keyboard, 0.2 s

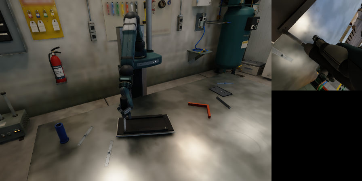R -117 425 561, -68 46 -57, 74 42 -54, 0, tips 67 96 77, 22 33 74, 5 34 71. Base. Camera 600, -2 47 88, 100 5 0

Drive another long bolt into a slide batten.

> d15 s6 i2 q5 j5
